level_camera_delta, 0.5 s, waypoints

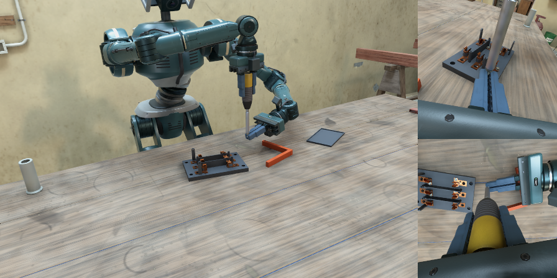R 110 295 1061, 0 100 0, 81 0 58, 35. L 118 458 1068, -80 22 -56, -58 0 82, 3. Base. Camera 529, -2 40 92, 100 6 0

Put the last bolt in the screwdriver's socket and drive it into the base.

R500507500500500500486 L500499500500500500497 B500500500
